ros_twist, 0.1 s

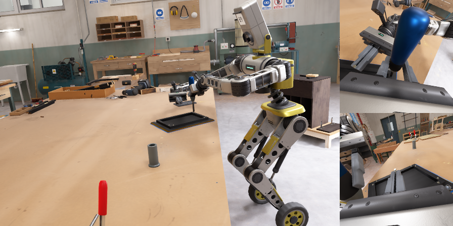R 522 -99 110, 9 99 -12, 100 -9 0, 2. L 433 -131 142, 19 -84 -51, -97 -23 1, 34. Base. Camera 938 1622 521, -19 -95 -26, -97 22 -8

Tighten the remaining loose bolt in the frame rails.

right_twist: {linear: {x: 0.000, y: 0.000, z: 0.000}, angular: {x: 0.00, y: 0.00, z: 0.00}}
right_gripper: {position: 0.004}
left_twist: {linear: {x: 0.000, y: 0.000, z: 0.000}, angular: {x: 0.00, y: 0.00, z: 0.00}}
left_gripper: {position: 0.024}
cmd_vel: {linear: {x: 0.000, y: 0.000}, angular: {z: 0.00}}
